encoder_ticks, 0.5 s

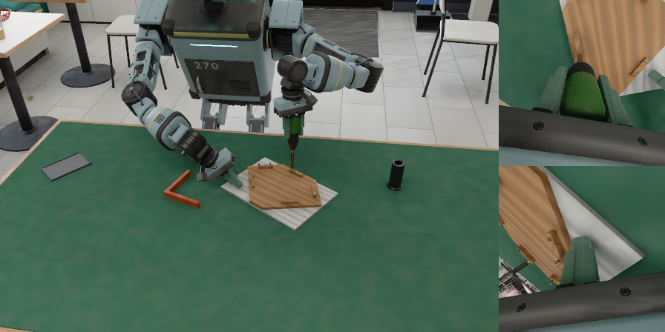R joints 96 -1 -78 56 94 -59 38, 555 152 781, -9 64 -76, 11 -76 -65, 0. L joints 96 60 -54 118 -99 108 85, 463 317 931, 9 5 -99, 55 -84 1, 36. Torso joints 367. Base. Camera 1769 449 1752, -79 -17 -59, -18 98 -4
3145,2038,1161,2689,3122,1378,2478,0,3144,2729,1437,3391,925,3282,3020,36,367,0,0,2048

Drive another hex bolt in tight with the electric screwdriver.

3144,2034,1158,2682,3121,1376,2476,0,3184,2744,1374,3390,935,3246,3023,23,365,0,0,2048
